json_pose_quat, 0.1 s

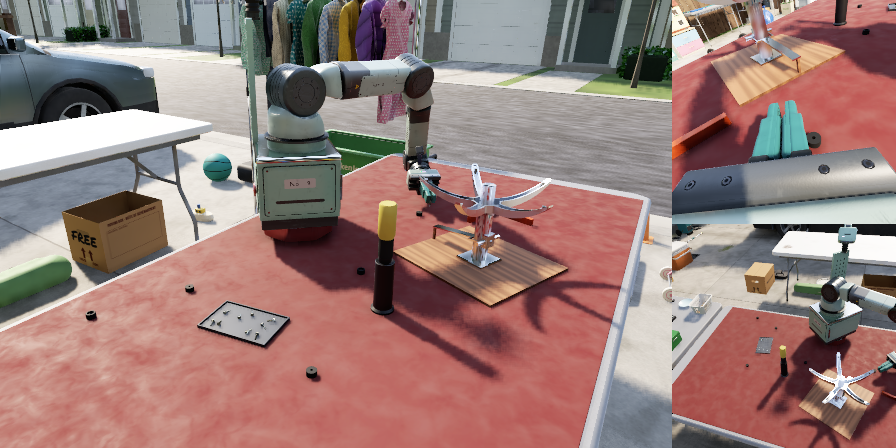R 400 28 56, -11 -96 -24, -99 11 0, 6. Camera -134 -1239 548, 18 90 -40, 98 -19 1
{"arm": {"position": [0.400, 0.028, 0.056], "rotation": [0.459, 0.527, -0.586, 0.411], "gripper": 0.006}}

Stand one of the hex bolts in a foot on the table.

{"arm": {"position": [0.401, 0.029, 0.044], "rotation": [0.457, 0.529, -0.584, 0.413], "gripper": 0.000}}
